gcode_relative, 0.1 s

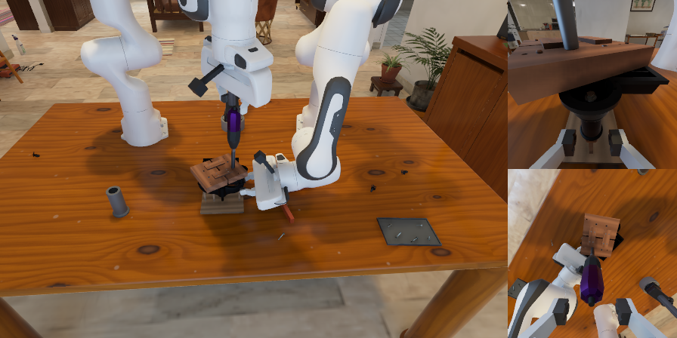R 480 4 354, -6 -4 -100, -78 -62 7, 52. L 451 27 66, -1 -98 -20, -100 1 0, 36. Camera 1118 3 669, -78 6 -63, 7 100 1

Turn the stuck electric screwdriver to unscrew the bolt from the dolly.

T1 G91 G1 X-0.2 Y1.1 Z-3.2 A-0.1 B-0.1 C-1.9 S51.6
T2 G91 G1 X-0.6 Y6.7 Z3.0
